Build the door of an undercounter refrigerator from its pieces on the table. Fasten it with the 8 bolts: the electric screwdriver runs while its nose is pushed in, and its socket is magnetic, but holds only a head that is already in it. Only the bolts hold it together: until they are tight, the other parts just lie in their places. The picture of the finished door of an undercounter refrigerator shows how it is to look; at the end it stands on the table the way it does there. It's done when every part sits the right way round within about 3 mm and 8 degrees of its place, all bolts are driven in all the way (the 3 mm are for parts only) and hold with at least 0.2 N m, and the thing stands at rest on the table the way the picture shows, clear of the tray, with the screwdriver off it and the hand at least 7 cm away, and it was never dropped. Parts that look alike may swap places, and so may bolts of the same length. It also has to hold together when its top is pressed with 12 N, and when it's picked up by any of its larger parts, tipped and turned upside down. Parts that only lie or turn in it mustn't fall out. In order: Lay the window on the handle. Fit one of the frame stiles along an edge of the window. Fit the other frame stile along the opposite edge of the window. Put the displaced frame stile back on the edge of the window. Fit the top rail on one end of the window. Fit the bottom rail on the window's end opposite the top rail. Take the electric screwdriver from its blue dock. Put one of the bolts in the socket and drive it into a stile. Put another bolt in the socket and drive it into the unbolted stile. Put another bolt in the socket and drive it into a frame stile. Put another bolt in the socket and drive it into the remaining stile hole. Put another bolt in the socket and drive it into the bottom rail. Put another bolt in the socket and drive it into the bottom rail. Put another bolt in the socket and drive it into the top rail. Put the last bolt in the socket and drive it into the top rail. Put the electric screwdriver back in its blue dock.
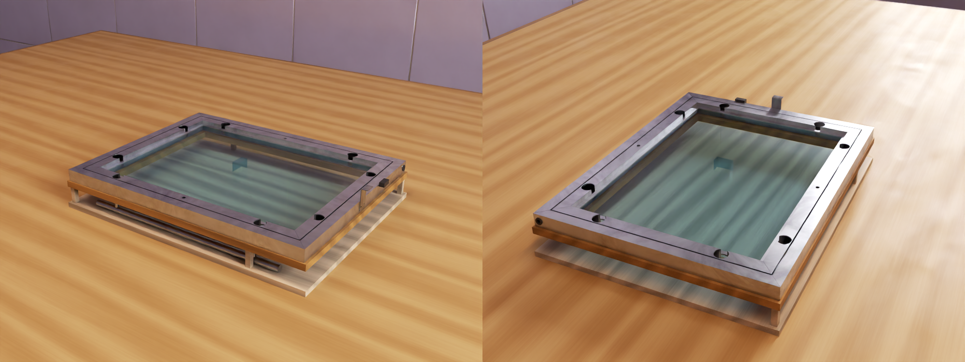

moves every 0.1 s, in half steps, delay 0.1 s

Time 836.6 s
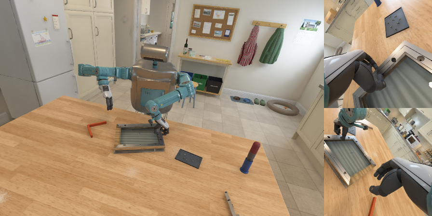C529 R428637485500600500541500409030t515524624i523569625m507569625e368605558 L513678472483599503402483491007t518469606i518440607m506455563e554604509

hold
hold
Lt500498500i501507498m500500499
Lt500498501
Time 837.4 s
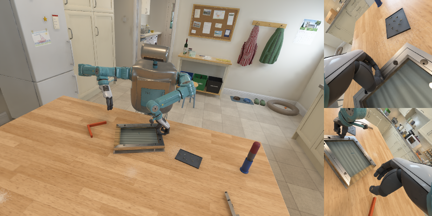C529 R429637485500600500541500409030t515524624i523569625m507569625e368605558 L515678472483599503402484491000t518458602i519448605m507455563e555604509

Lt500497499i501508497
Lt501496499
hold
Li501508497
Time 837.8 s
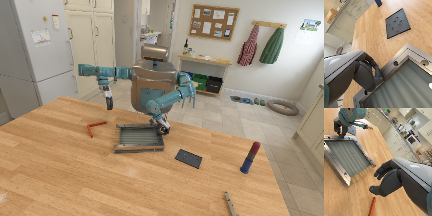C529 R429637485500600500541500409030t515524624i523569625m507569625e368605558 L515678472483599502402484491000t518457602i520450605m506455563e555604509

hold
Lt501496500i501506498
Lt501496499
Li501507497
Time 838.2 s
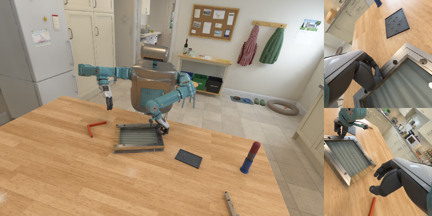C529 R429637485500600500541500409030t515524624i523569625m507569625e368605558 L514678472483599503402483491000t517457603i520451605m506455562e554604509

Lt501495499
hold
hold
Lt502494498
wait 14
Lt502495499i501506497
Lt501503502i500496500m500501503
L496508503t500516504i498487501m500501507
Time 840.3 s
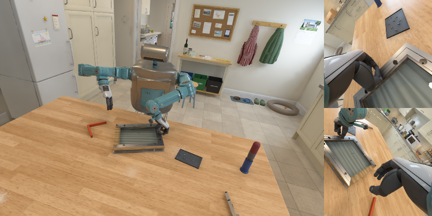C529 R429637485500600500541500409030t515524624i523569625m507569625e368605558 L514677472483599503402483491000t517458603i520450605m506456564e554604509

Lt499522503i497477502m500501510
L498506502t499522504i497477503m500500509
Lt499518503i496477503
Li496476503
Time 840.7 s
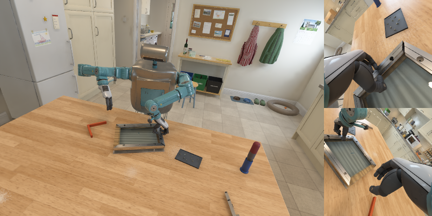C529 R429637485500600500541500409030t515524624i523569625m507569625e368605558 L513678473483599503402483491024t516481607i517429606m506456574e554604509

L502504500t500502500i496482501
L498496500t500498500
L498482500i498494501
L500468500i499500501
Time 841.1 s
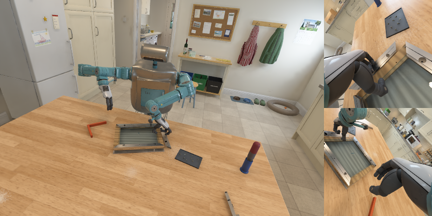C529 R429637485500600500541500409030t515524624i523569625m507569625e368605558 L513675472483598503402483491031t516481607i515414607m506456574e554604509

L500460500i499504501
L500460500i500506501
L500470500i500507500
L500482502i500507500
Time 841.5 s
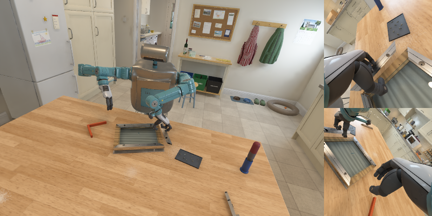C529 R429637485500600500541500409030t515524624i523569625m507569625e368605558 L513669473483598503402483491028t516481607i515419608m506456574e555600510

L500490500i500507499
Li500506499
Li500504499
hold
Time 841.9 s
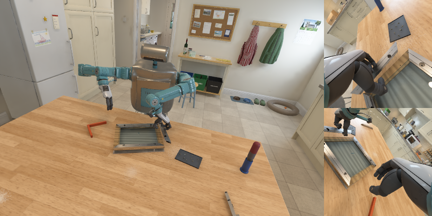C529 R429637485500600500541500409030t515524624i523569625m507569625e368605558 L513667473483598503402483491024t516481607i516426608m506456574e555599510

hold
hold
hold
hold
hold
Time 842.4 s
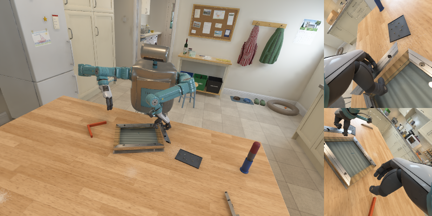C529 R429637485500600500541500409030t515524624i523569625m507569625e368605558 L513667473483598503402483491024t516481607i516427608m506456574e555599510

Li499500500
hold
Li499499500
Li499499499
hold
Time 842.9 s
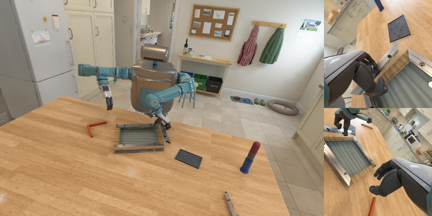C529 R429637485500600500541500409030t515524624i523569625m507569625e368605558 L513667473483598503402483491024t516481607i516426608m506456574e555599510

hold
hold
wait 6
Li499500501
hold
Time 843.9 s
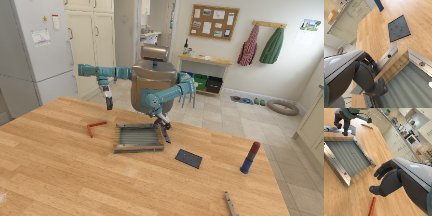C529 R429637485500600500541500409030t515524624i523569625m507569625e368605558 L513667473483598503402483491025t516481607i516425607m506456574e555599510

hold
hold
Li500501499
hold
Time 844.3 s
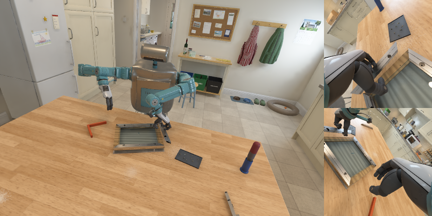C529 R429637485500600500541500409030t515524624i523569625m507569625e368605558 L513667473483598503402483491025t516481607i516425608m506456574e555599510

hold
hold
hold
hold
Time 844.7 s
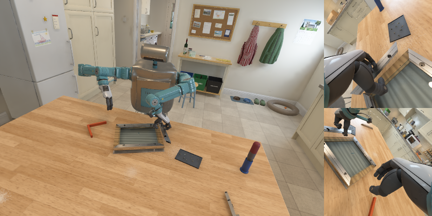C529 R429637485500600500541500409030t515524624i523569625m507569625e368605558 L513667473483598503402483491025t516481607i516426607m506456574e555599510

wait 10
Li499500500
hold
hold
hold
hold
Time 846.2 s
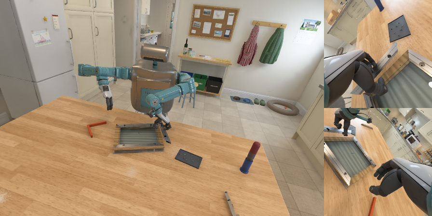C529 R429637485500600500541500409030t515524624i523569625m507569625e368605558 L513667473483598503402483491025t516481607i516426608m506456574e555599510

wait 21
Li500499499
hold
hold
hold
Li500501500
hold
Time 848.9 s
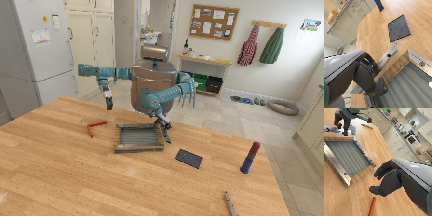C529 R429637485500600500541500409030t515524624i523569625m507569625e368605558 L513667473483598503402483491025t516481607i516425607m506456574e555599510

hold
Li500501501
hold
hold
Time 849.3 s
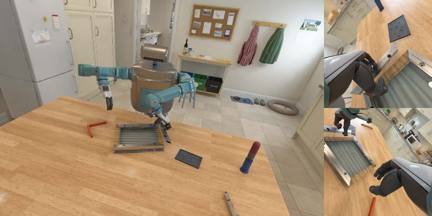C529 R429637485500600500541500409030t515524624i523569625m507569625e368605558 L513667473483598503402483491025t516481607i516426608m506456574e555599510

hold
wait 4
Li500500499
hold
hold
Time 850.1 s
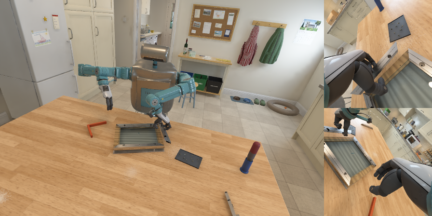C529 R429637485500600500541500409030t515524624i523569625m507569625e368605558 L513667473483598503402483491025t516481607i516426607m506456574e555599510

hold
hold
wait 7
Li500500501
hold
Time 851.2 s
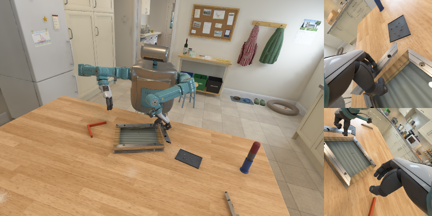C529 R429637485500600500541500409030t515524624i523569625m507569625e368605558 L513667473483598503402483491025t516481607i516426607m506456574e555599510

hold
hold
hold
Li500500499
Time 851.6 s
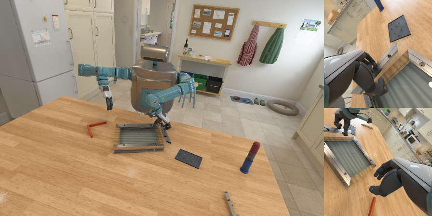C529 R429637485500600500541500409030t515524624i523569625m507569625e368605558 L513667473483598503402483491025t516481607i516425608m506456574e555599510

hold
hold
hold
hold
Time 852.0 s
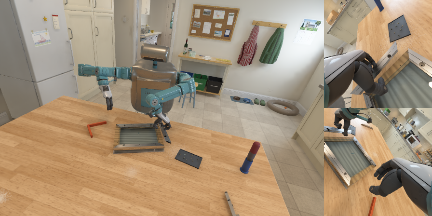C529 R429637485500600500541500409030t515524624i523569625m507569625e368605558 L513667473483598503402483491025t516481607i516425607m506456574e555599510

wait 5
Li500501500
hold
hold
hold
hold
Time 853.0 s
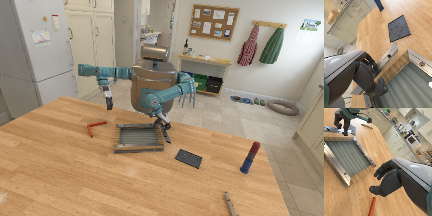C529 R429637485500600500541500409030t515524624i523569625m507569625e368605558 L513667473483598503402483491025t516481607i516426608m506456574e555599510

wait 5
Li499499500
hold
hold
hold
hold
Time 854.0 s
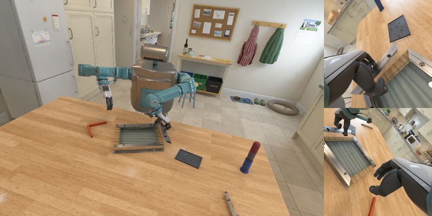C529 R429637485500600500541500409030t515524624i523569625m507569625e368605558 L513667473483598503402483491025t516481607i516425608m506456574e555599510

Li500501500
hold
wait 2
Li500500499
hold
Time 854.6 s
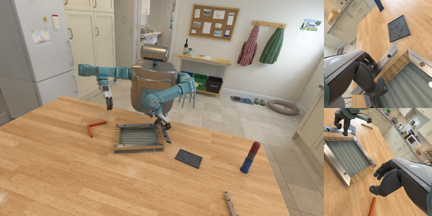C529 R429637485500600500541500409030t515524624i523569625m507569625e368605558 L513667473483598503402483491025t516481607i516426608m506456574e555599510

hold
hold
hold
hold
hold
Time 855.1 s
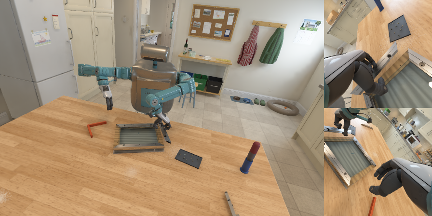C529 R429637485500600500541500409030t515524624i523569625m507569625e368605558 L513667473483598503402483491025t516481607i516425607m506456574e555599510

hold
Li500500501
hold
hold
Li500501500
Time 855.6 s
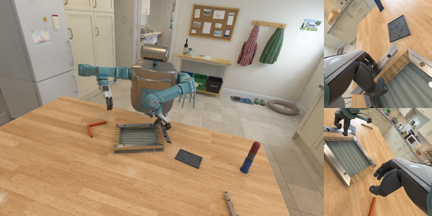C529 R429637485500600500541500409030t515524624i523569625m507569625e368605558 L513667473483598503402483491025t516481607i516425608m506456574e555599510

hold
hold
hold
hold
Li500500499
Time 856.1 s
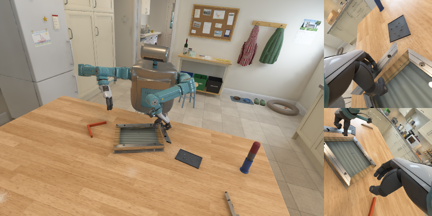C529 R429637485500600500541500409030t515524624i523569625m507569625e368605558 L513667473483598503402483491025t516481607i516426608m506456574e555599510

hold
hold
hold
hold
hold
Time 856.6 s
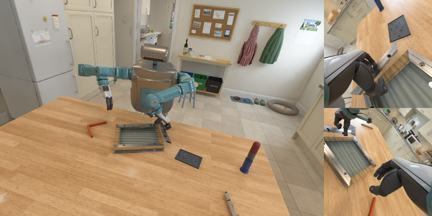C529 R429637485500600500541500409030t515524624i523569625m507569625e368605558 L513667473483598503402483491025t516481607i516426607m506456574e555599510

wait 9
Li499500501
hold
hold
hold
Li500500499
